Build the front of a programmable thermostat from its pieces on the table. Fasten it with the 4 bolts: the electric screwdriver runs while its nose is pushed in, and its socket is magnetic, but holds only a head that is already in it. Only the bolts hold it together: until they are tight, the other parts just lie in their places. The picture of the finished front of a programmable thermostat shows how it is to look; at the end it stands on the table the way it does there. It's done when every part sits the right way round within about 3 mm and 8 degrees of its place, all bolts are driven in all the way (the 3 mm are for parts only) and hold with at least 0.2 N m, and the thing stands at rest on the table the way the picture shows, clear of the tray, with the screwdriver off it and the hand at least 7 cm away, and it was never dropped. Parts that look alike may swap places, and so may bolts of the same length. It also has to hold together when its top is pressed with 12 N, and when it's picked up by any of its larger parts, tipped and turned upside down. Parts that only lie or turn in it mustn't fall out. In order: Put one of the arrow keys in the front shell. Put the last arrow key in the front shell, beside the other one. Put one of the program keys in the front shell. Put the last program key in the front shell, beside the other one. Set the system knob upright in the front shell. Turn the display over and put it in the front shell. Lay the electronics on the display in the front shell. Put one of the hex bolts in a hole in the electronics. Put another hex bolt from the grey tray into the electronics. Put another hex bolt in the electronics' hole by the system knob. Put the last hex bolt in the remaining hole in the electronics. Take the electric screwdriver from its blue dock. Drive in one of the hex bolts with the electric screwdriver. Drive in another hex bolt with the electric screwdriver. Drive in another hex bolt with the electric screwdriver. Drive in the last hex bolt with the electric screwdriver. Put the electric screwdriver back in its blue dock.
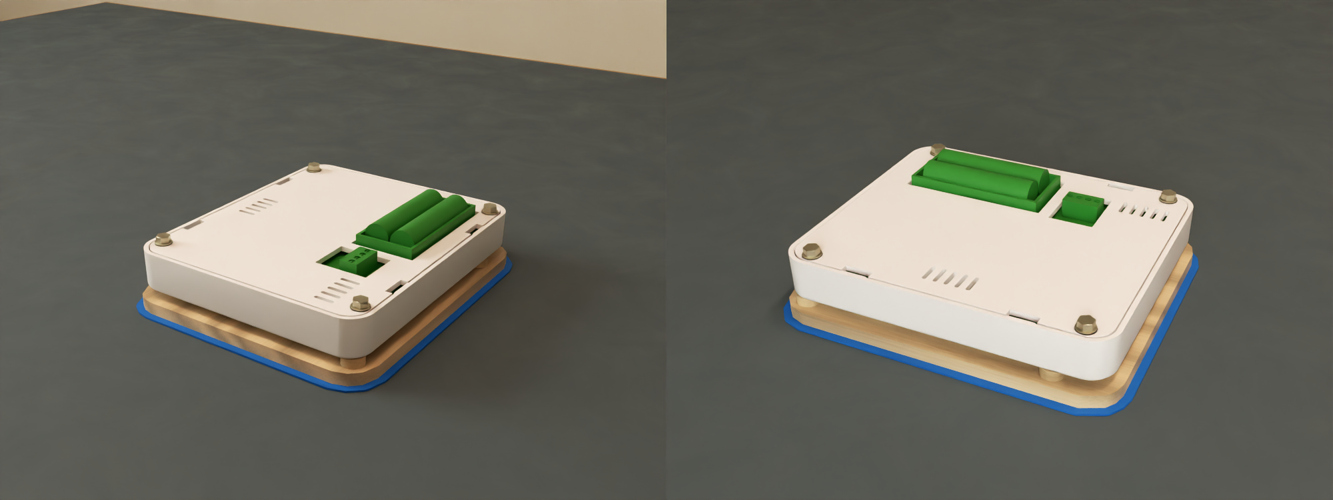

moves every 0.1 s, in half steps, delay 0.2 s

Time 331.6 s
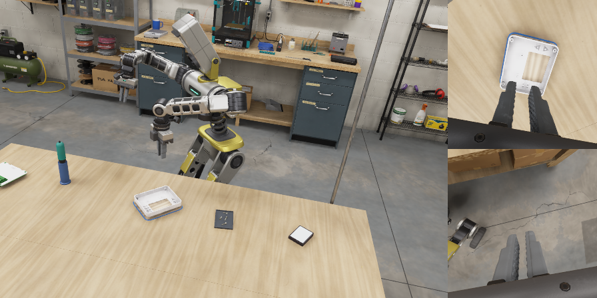C529 R386697700483598489403486518011e401657776 L456703580501600500560499420018e526633575

L500496500
L497494499504498505500
L496492500506496509500
L495490498509496511500e519500503
L491486499510496515500
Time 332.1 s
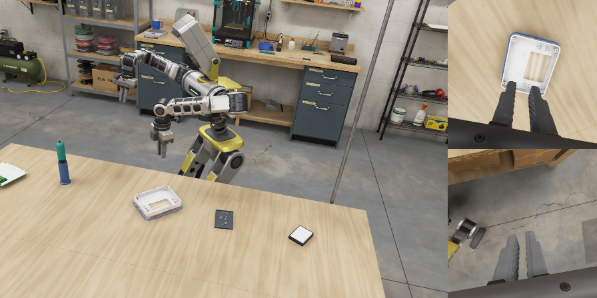C529 R386697700483598489403486518011e401657776 L455702580498600502561503421018e528634575

L488480498514494518500e528498504
L486476497516492524500e533496506
L483470494518490527500e537498507
L479464491517488532500e541504505
L475456486519488537500e545506505
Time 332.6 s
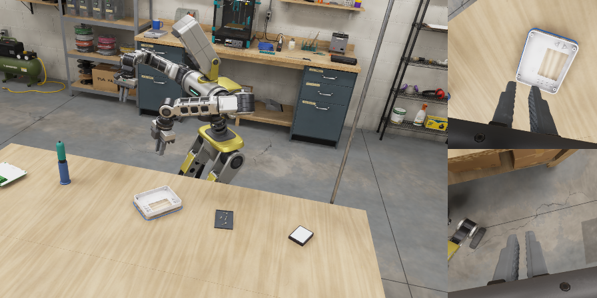C529 R386697700483598489403486518011e401658776 L452696579479597514563525426018e535634576

L474450483519486542500e548510506
L473440476519482546500e551516508
L473430470521480552500e551522508
L473422459521478556500e551526508
L477416449519476557500e548532506
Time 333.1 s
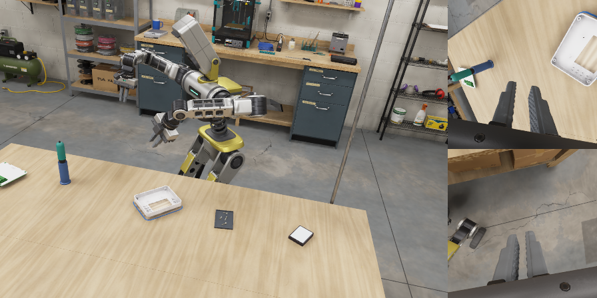C529 R386697700484598489403486518011e401658776 L445682574440576524555561443018e548637578

L483410438520472559500e545538505
L490408428520468561500e543542504
L499410418520464561500e538548502
L508414408521460558500e530554501
L517426398523458557500e522558500
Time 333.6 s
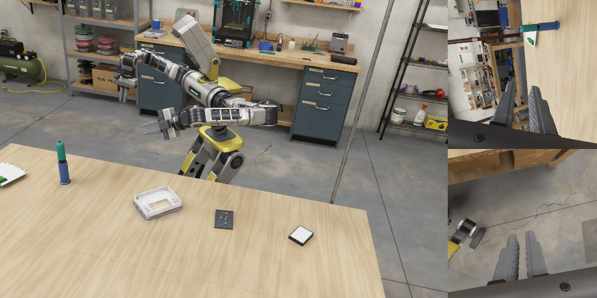C529 R386696700483598489403486518011e401657776 L442658557405529512524592468018e560647579

L524440393525456552500
L527458392530456546500e506560493
L526478394534456540500
L520504399537458533500
L507524411540462525500
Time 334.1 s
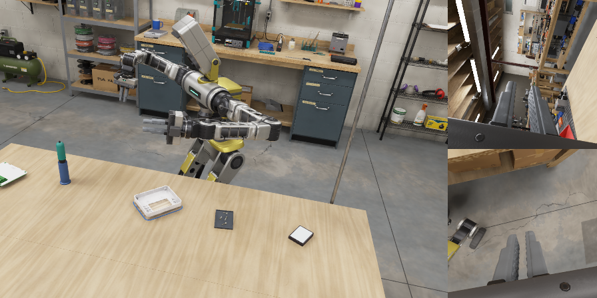C529 R386696700483598489403486518011e401657776 L448644529404486474487599495018e562663578

L495542424543466515500
L478554446543472506500e458542482
L462568466546478496500
L447580487545486488500
L437576508543494483500
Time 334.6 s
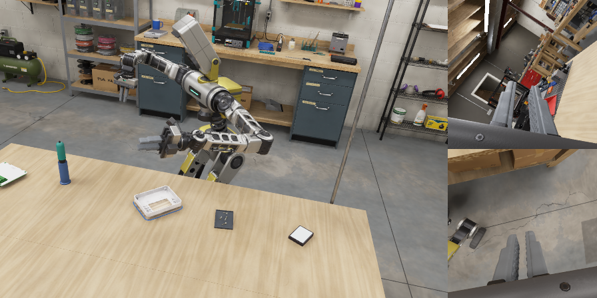C529 R386697700483598489403486518011e401657776 L445656511418493443473593527018e553675574

L433580525539498473500e439506482
L443580530533500465500
L462582524526500457500e452484487
L485586517521498451500e459474491
L506578509516496448500e467470492
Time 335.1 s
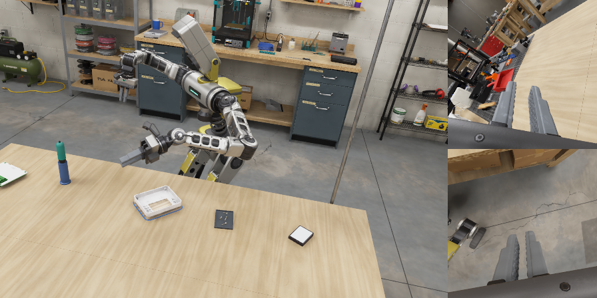C529 R386696700483598489403486518011e401658776 L429678516424533444496583555018e538677569

L520572507513498447500e471470492
Re500502500 L530562505512498450500e474470495
L535548507513498452500e475466497
Re500494500 L542538507511500452500e478464498
L546532507510500455500e480468499
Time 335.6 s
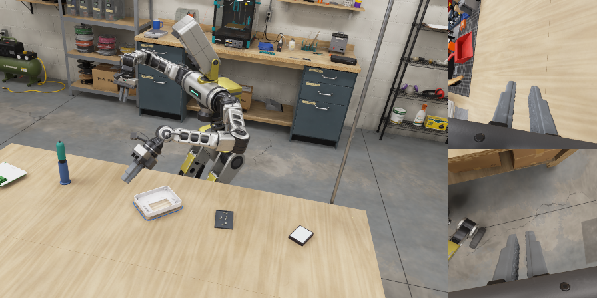C529 R386696700483598489403486518011e401656776 L436696518453573450533567566018e530668568

L550520506511498459500e483470500
L549508508510498461500e486466502
R500502500 L550504506509500464500e488470503
L547500505509500468500e491472504
L543496504508498473500
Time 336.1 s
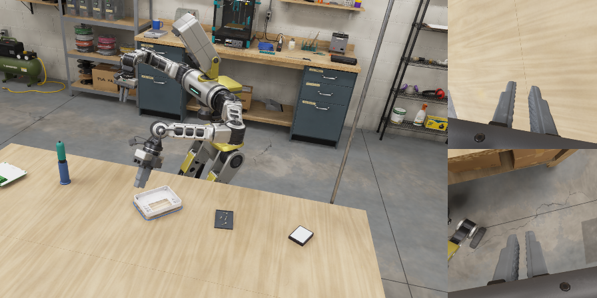C529 R386697700483598489403486518011e401657776 L447700520480588456552547571018e526660568

L541492505507498475500e493476503
L536492505506498478500
L532490504504498483500e497480503
L525492503506498487500
L519492503504498490500
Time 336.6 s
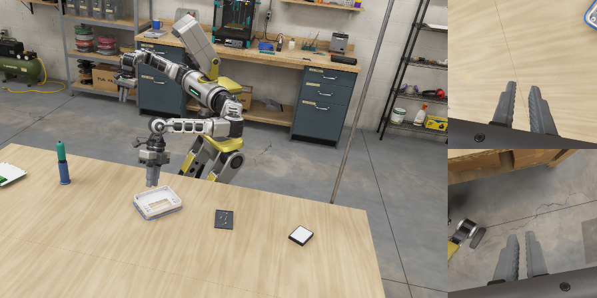C529 R386697700483598489403486518011e401658776 L458698521500593462560530574018e525654569

L512496502501500493500
L507498501500500496500
hold
Le500492500
hold
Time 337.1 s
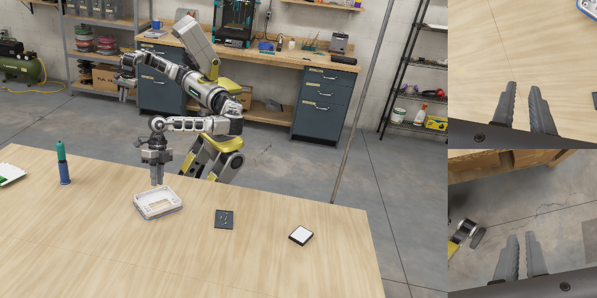C529 R386696700483598489403486518011e401658776 L461697521505593464561526575018e524653569

hold
hold
hold
hold
hold
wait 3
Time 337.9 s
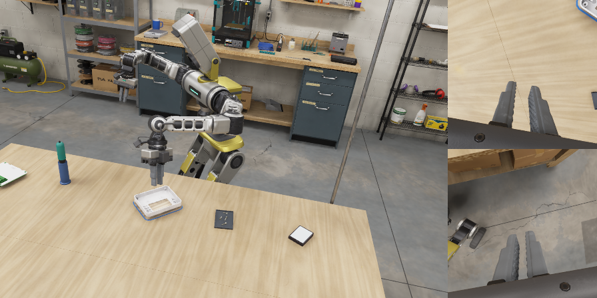C529 R386697700483598489403486518011e401657776 L461697521505593464561526575018e524652569

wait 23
B499500501
R500500496 L507500497500498500500 B495500509
R500500483500496500500 L527500493500496500500 B486500523
R502498462500490500500 L558500487501490502500 B475499540
R507496448500486500500 L581498487501488502500 B466498554
R511498446500488500500 L584498490500488500500 B460498564
R510500455500490500500 L571500495500490500500 B456498569
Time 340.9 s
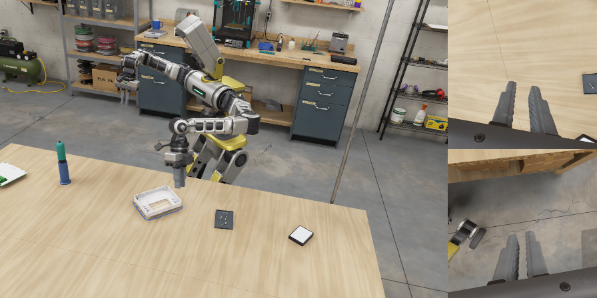C529 R394696686486598487401486502011e398656764 L497697522511593465547526584018e553654578

R509500468498492501500 L549500499500492500500 B456497570
R505500485 L525498503 B459497566
R496500502 L494498502 B465498558
R488502518500504500500 L468500496499504498500 B472499546
R483500533500508500500 L446502489500508500500 B481499531
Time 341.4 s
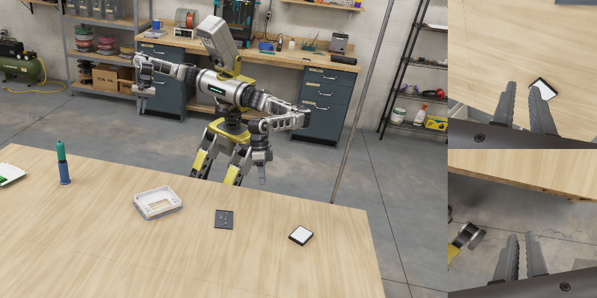C529 R419696668490598482405486472011e400655744 L567697542520593470520526594018e603656612

R477500544500512500500 L425500485500512500500 B492499514
R475502545500512500500 L422500484501512497500 B503500510
R483504526500508500500 L448502489501508497500 B514500521
R501502493502500499500 L506504498500498500500 B523501539
R516500465502492499500e499486466 L556504510501490502500e537502522 B530502553
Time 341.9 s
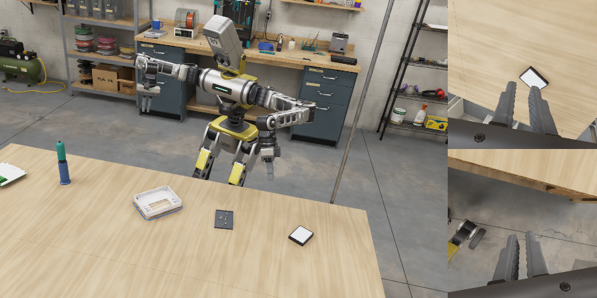C529 R420697671490598482405485473011e400657747 L567697545521593470521526594018e603654615

R523500456501488502500 L572502518501488502500 B536502563
R522498463501490502500 L561500523500490500500 B539502569
R515500474500492500500 L541500520500494500500 B538502569
R508500488 L520500511500496500500 B535503564
R500498504 L497500499500500500500 B530502555
